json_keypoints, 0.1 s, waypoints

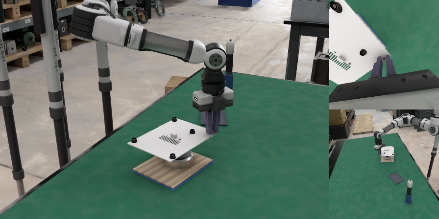R 751 -183 114, 1 0 -100, 62 78 0, 12. Base. Camera 1153 -1236 670, -43 81 -40, 88 47 -1
{"arm": {"points": [750.0, -183.1, 234.0, 740.9, -195.8, 114.0, 760.8, -170.8, 114.1]}, "base": [0.0, 0.0, 0.000]}

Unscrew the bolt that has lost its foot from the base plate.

{"arm": {"points": [748.9, -182.9, 233.8, 734.1, -182.6, 113.6, 766.0, -183.0, 113.9]}, "base": [-0.1, 0.4, -0.001]}
